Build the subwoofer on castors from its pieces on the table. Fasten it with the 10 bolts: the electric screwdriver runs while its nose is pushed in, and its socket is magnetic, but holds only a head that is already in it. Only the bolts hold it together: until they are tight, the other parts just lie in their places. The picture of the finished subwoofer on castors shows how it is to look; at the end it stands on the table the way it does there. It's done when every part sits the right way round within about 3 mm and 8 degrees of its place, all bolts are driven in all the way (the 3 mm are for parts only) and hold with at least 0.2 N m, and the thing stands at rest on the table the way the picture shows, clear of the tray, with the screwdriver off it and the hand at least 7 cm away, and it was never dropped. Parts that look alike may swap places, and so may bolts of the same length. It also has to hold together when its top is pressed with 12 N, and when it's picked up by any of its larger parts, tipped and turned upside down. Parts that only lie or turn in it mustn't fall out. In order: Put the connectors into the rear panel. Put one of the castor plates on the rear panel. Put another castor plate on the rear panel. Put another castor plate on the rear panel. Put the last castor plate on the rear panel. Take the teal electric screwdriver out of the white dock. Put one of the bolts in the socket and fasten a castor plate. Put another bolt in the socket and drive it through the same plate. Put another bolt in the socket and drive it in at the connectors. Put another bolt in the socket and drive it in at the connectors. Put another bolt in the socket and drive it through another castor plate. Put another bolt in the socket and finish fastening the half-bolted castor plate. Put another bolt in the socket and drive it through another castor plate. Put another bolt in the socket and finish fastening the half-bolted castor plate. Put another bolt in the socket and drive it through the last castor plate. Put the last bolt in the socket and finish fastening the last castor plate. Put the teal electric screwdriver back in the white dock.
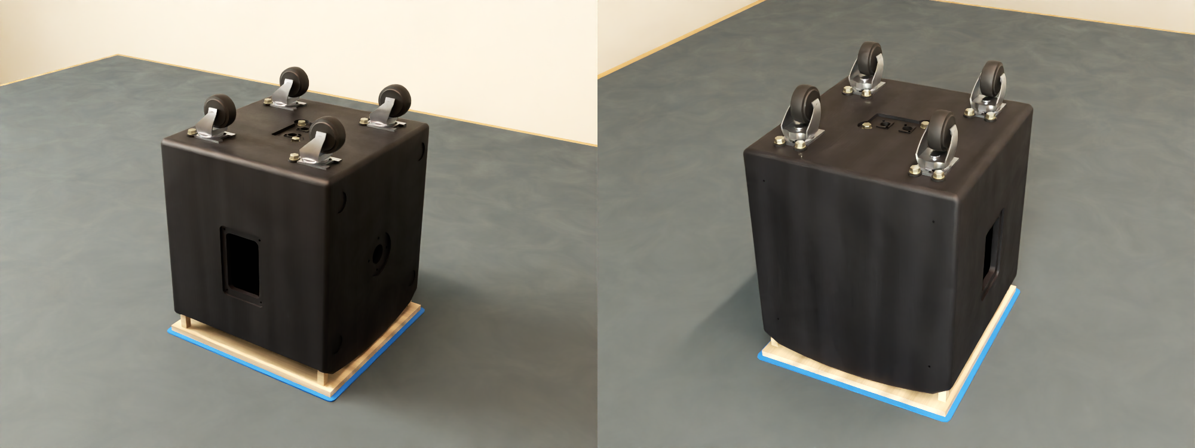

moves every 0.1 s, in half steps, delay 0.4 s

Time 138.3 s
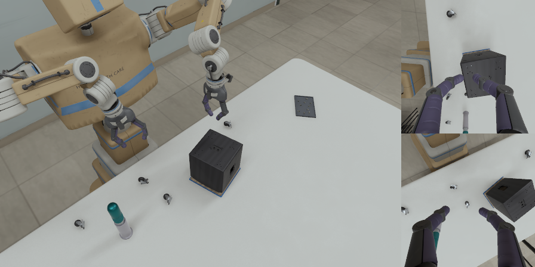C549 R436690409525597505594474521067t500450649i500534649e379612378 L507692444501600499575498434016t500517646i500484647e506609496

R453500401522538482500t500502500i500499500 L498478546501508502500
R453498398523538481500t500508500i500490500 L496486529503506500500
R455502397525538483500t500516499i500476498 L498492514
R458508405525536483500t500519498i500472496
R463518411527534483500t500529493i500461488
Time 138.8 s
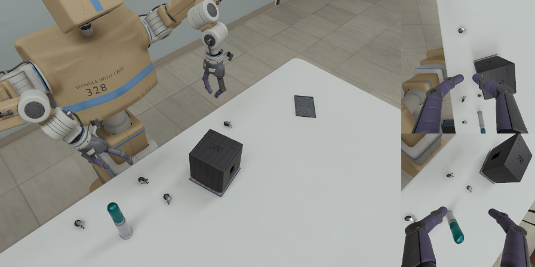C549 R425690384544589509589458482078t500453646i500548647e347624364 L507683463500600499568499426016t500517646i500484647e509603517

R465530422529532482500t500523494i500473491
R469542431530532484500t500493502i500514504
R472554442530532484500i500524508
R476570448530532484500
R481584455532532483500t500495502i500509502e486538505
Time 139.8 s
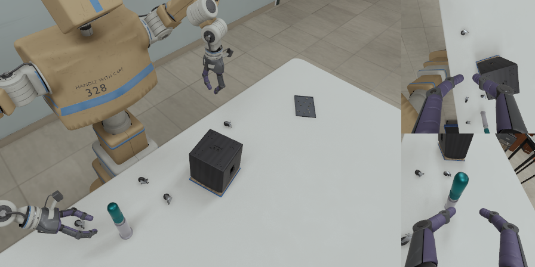C549 R410711344575565515544468416046t500468646i500530646e315648368 L506682466500600501566500425016t500517646i500484647e508602520

R492570489526516489500
R497552492520512491500
R500530497513508494500
hold
R502500503
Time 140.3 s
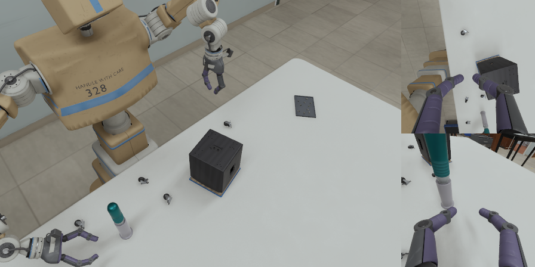C549 R406736337585549517523494403043t500470646i500529647e320664367 L506681466501600501566500425016t500517646i500484647e508602520

hold
hold
hold
B494499500
B482496500
B468493500
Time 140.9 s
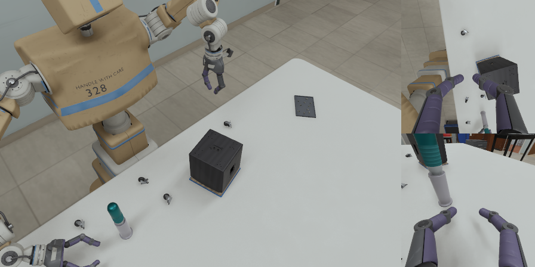C549 R406742336588545517518501402043t500470646i500529647e324672368 L506681466500600501566500425016t500517646i500484647e508602520

B456490500
B447488500
B442487500
B440486500
B441486500
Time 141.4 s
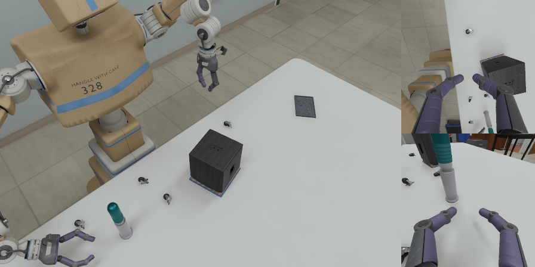C549 R401742340588545517518501402043t500470646i500529647e317672372 L501682470500600501566501425016t500517646i500484647e502602525

B448488500
B457491500
B469493500
B483496500
hold
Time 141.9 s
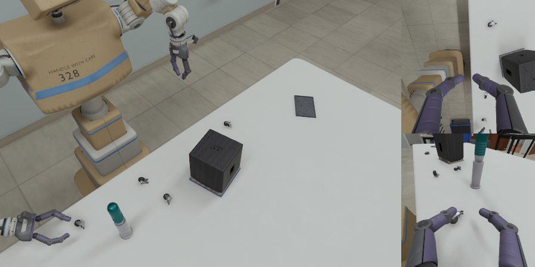C549 R373742360588545517518501402043t500470646i500529647e293672389 L473681490501600501566500425016t500517646i500484647e478602542

hold
hold
hold
hold
hold
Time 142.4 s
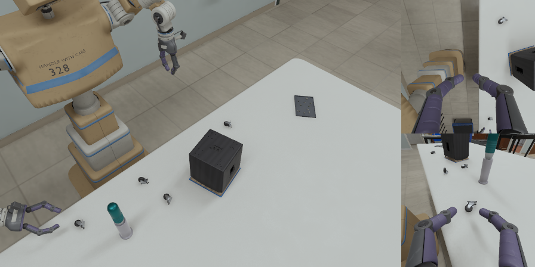C549 R364742366588545517518501402043t500470646i500529647e282672398 L464682496500600501566500425016t500517646i500484647e466602550

hold
hold
hold
hold
hold
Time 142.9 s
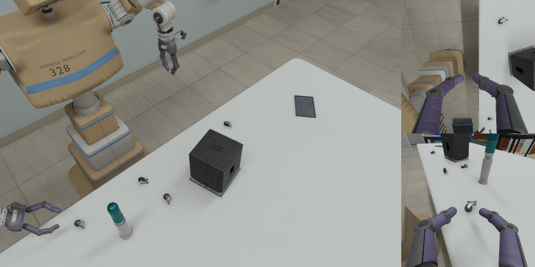C549 R364742366588545517518501402043t500470646i500529647e282672398 L464681496501600501566500425016t500517646i500484647e466602550

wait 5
R500506503
R501524502
R508536501
R522540504
R530532508
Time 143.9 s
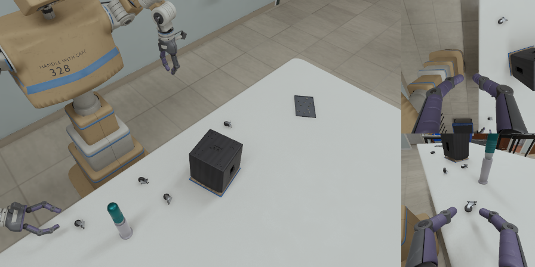C549 R364742366588545517518501402043t500470646i500529647e282672398 L464681496500600501566500425016t500517646i500484647e466602550

R533522509
R526512506
R513504505
hold
hold
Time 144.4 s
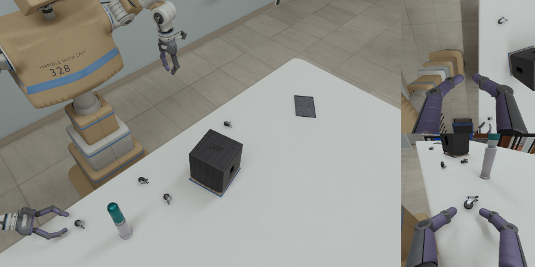C549 R369752367588545517519501402043t500470646i500529647e289679399 L464682496500600501566500425016t500517646i500484647e466602550

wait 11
R504498502
R511502502
R515504504
R518506505
R518506505
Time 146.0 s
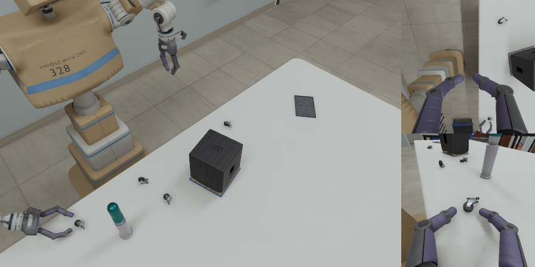C549 R371753367588545517518501402043t500470646i500529647e292681399 L464682496500600501566500425016t500517646i500484647e466602550

R516506506
R512504506
hold
hold
Rt500501500i500499500
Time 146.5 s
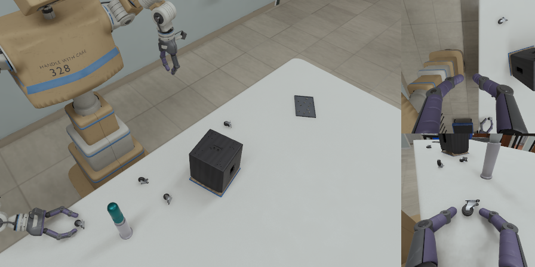C549 R375755367588545517518501402043t500470646i500529647e296683399 L464682496500600501566500425016t500517646i500484647e466602550

Rt500505500i500495500
hold
Rt500505500i500495500
Rt500505500i500495500
Rt500504500i500495500
Rt500504500i500495500
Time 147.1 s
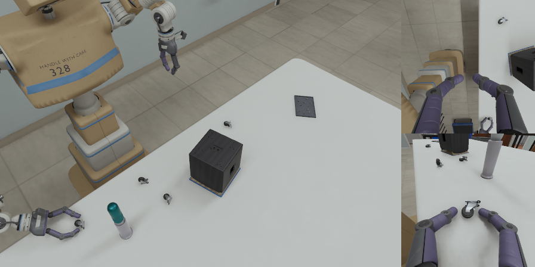C549 R377756368588545517518501402038t500473646i500527647e297684399 L464681496500600501566500425016t500517646i500484647e466602550

Rt500504500i500495500
Rt500505500i500495500
Rt500499500i500498500
Rt500506498i500491497
Rt500512495i500482492
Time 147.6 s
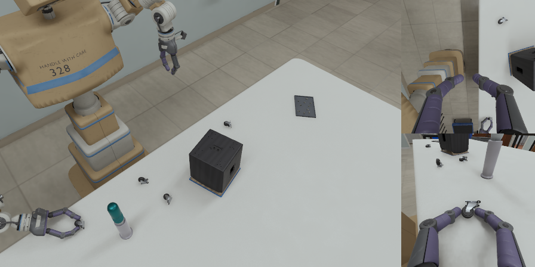C549 R377756368588545517518501402024t500479646i500520647e297684399 L464682496500600501566500425016t500517646i500484647e466602550

R500496503t500517493i500477489
hold
Rt500516494
Ri500478491
hold
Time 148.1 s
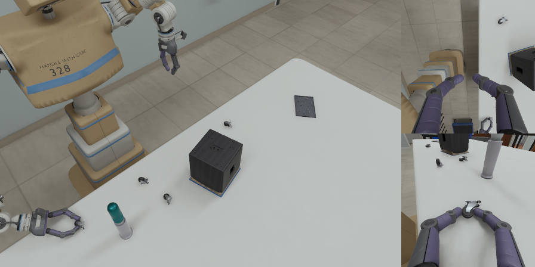C549 R377756368588545517518501402019t500481646i500517646e297684399 L464682496500600501566500425016t500517646i500484647e466602550

hold
Ri500477490
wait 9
R500494503
R500484503
R500470503
R498462504493494500500
R499462508484488501500
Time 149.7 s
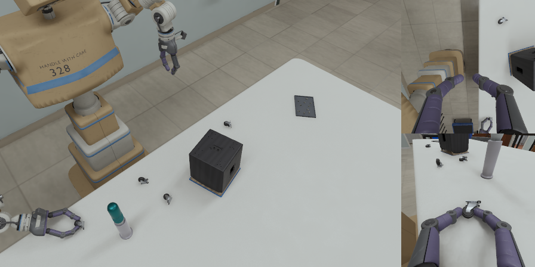C549 R377756368588545517518501402019t500482645i500517646e297684399 L464682496500600501566500425016t500517646i500484647e466602550

R494466516468476503500
R489468527453462503500
R487466531445452502500
R487464531442448501500
R487464531443446498500e503438483
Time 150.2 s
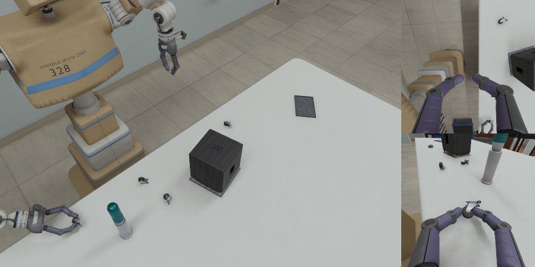C549 R377750368587546517522496403019t500482645i500517646e293678397 L464681496500600501566500425016t500517646i500484647e466602550

R486464532444442497500
R485464530447442498500e504450492
R486462529446438496500
R486464532448436495500e505466497
R487466534452436494500
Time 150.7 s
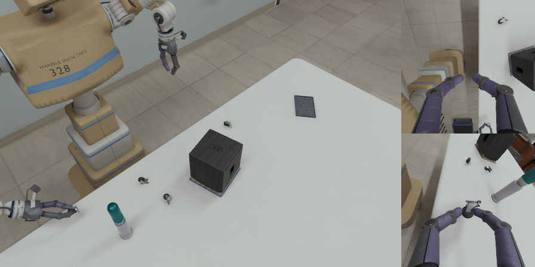C549 R373743375578557526557454432018t500482645i500517646e289663393 L464682496500600501566500425016t500517646i500484647e466602550

R487466534455434492500e509472496
R489464532457430491500
R489462530459430490500e519472496
R491462529460430489500 Le499500496
R490466531465428488500
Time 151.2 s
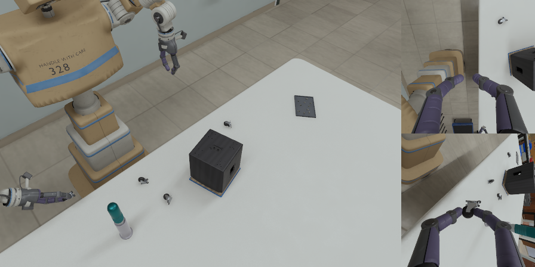C549 R369735382564569535574432497018t500482645i500517646e288652392 L464681496500600501566500425016t500517646i500484647e467601550

R489468532466426487500e527476496
R490464531470426485500
R490468534472426485500
R491466533477426484500e535472498
R491464533479426483500
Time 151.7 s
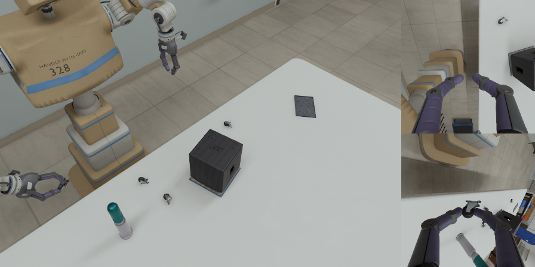C549 R365727389547577543546437562018t500482645i500517646e291645392 L464682496500600501566500425016t500517646i500484647e466602550

R491466533482426481500e534476500
R490466531485424481500
R489468532487424482500
R489468532491422480500e538474502
R487468534494422477500
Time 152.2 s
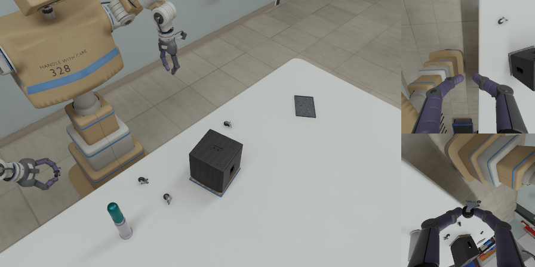C549 R363718397528583549484454587018t500482645i500517646e296637392 L464682496500600501566500425016t500517646i500484647e466603550

R487468534497424478500
R489466532498424480500
R489468530501428480500
R488470528505432479500
R488472528508434480500
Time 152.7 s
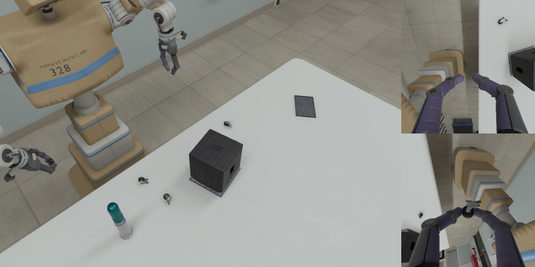C549 R360710405509585552424472559018t500482645i500517646e304630393 L464682496500600501566500425016t500517646i500484647e466602550

R489476527508438480500
R490478524507442483500
R492482520508454487500e531490510
R493486515506468491500
R496492508504484495500
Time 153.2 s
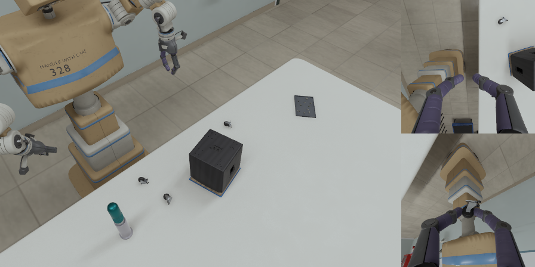C549 R357702413491584554401490499018t500482645i500517646e313620396 L464682496500600501566500425016t500517646i500484647e466602550

R496494505502494499500
hold
hold
hold
B501500501
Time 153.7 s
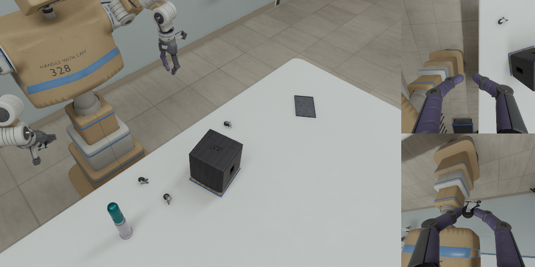C549 R355698417480582553407501463018t500482645i500517646e318617399 L464682496500600501566500425016t500517646i500484647e466602550

B504502504
B508506509
B513509514
B519512519
B524516524
B528519529
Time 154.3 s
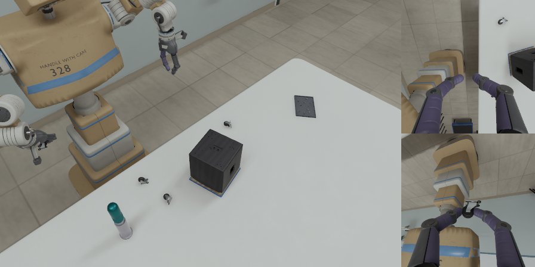C549 R355698417480582553407501463018t500482645i500517646e319617398 L465681496501600501567500425016t500517646i500484647e467602550

B532522534
B535524537
B539527541
B542529543
B543530544
